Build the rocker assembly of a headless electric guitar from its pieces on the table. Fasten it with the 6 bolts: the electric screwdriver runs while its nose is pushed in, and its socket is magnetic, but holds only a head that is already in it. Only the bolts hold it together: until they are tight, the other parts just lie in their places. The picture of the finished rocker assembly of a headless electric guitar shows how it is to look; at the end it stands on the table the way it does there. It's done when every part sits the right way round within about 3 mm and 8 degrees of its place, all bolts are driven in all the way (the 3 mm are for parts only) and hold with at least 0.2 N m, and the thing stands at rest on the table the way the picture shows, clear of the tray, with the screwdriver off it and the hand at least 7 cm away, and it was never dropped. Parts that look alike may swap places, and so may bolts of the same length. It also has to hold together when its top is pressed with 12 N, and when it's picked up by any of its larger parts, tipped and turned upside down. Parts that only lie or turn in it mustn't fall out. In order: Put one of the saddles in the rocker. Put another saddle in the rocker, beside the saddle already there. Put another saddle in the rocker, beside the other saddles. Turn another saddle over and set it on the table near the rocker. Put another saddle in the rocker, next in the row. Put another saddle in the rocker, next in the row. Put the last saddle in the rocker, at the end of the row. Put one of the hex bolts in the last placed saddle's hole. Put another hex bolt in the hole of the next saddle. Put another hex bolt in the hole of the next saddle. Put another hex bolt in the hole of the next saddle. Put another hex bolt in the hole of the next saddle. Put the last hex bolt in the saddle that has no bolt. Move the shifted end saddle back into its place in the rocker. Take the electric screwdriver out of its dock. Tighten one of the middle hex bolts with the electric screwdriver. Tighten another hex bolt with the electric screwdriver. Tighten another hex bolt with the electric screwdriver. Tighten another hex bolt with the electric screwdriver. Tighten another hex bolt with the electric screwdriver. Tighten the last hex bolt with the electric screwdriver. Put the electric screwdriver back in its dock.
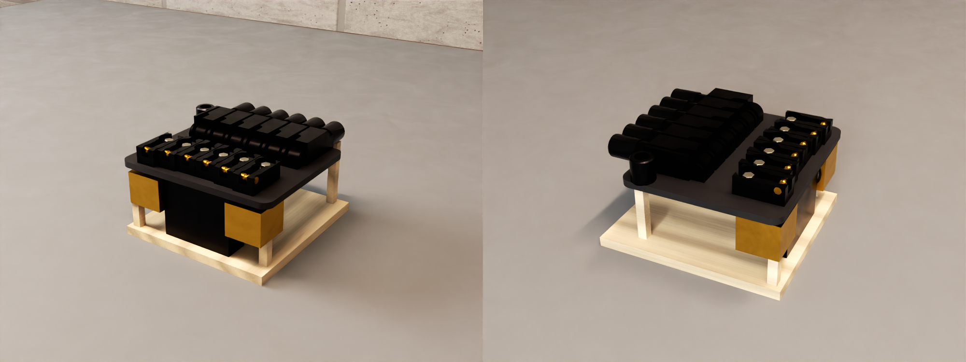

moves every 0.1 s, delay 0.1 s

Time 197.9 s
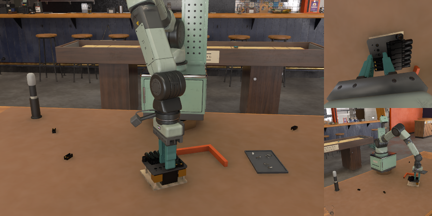C518 R503610451500600499460500591028e481485495

hold
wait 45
R500500500500500500515
R500500500500500500505
hold
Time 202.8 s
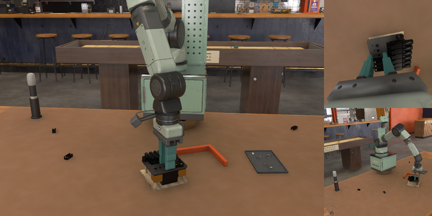C518 R503610451500600499460500591037e481485495

hold
hold
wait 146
R500495500
R500488500500500500517
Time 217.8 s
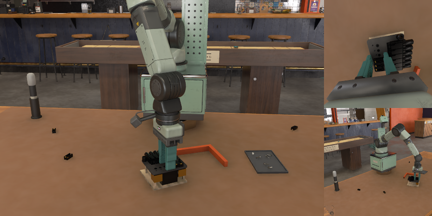C518 R503610451500600499460500591033e481485495

R502481502
R506478506
R514479515501498500500
R524482524501496500500
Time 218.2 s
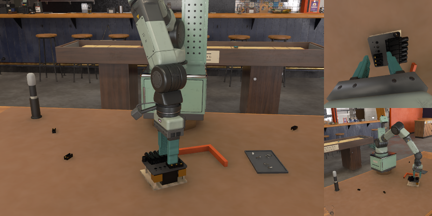C518 R505602453500600499459500591050e482478499

R532488533500494500500
R538492539500491500500
R540496542500487500500
R541499542500484500500
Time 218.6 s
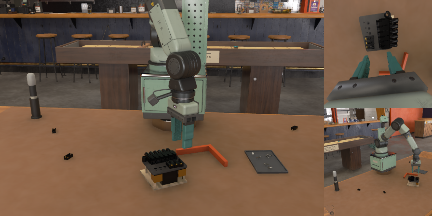C518 R516598465500600499452500588050e489472502

R541501542500481500500
R540502541501479499500
R540502541501477499500
R541502541501476500500
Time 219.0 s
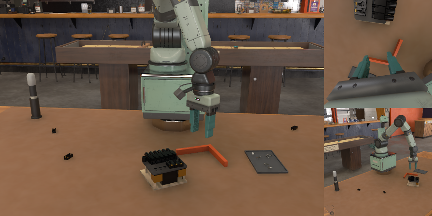C518 R533598482500600499431500573050e503466505

R542501541500476500500
R543501540500477500500
R543501538500477500500
R545501538500476500500e534503506
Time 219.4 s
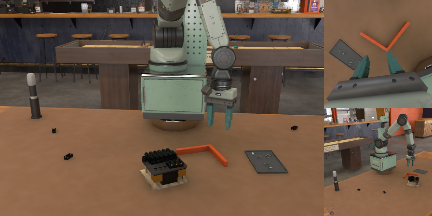C518 R552598500500600499409500542050e523464509

R545501536501477500500
R545502535501477500500
R547502534500477500500
R547502533500477499500
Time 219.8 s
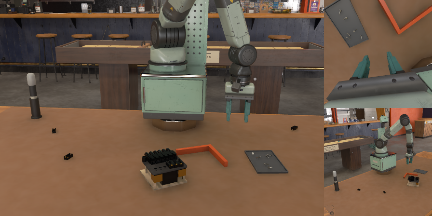C518 R568599514500600500401500514050e533467510

R550502531500477499500
R549501529500477500500
R549501529500477500500
R549501529500477500500
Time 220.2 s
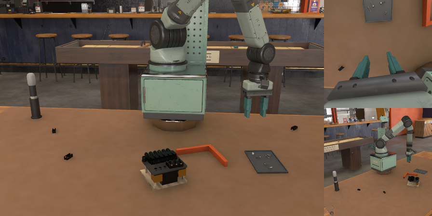C518 R588600527500600500402500481050e546472512

R550502529500478500500
R551502530500480500500
R551503530500483499500
R549505529500486499500
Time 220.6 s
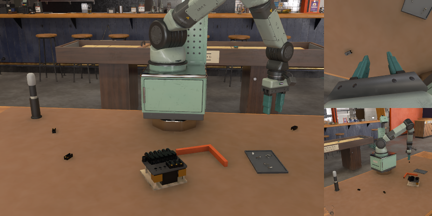C518 R610600540499600499414499450050e562484516

R547507527500489499500
R541510524500492500500
R532513518
R524515514500498500500
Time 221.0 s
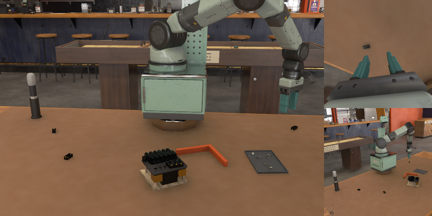C518 R627603550500600500421500438050e572492521

R515515508500499499500
R507513504
R502508501
R501503500
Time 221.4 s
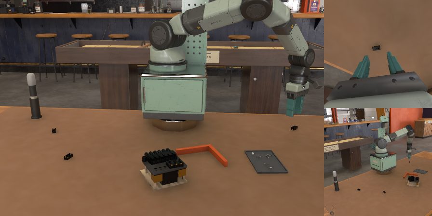C518 R634609554500600500423500437050e578499524

hold
hold
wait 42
R500500500500500500490
R501502499
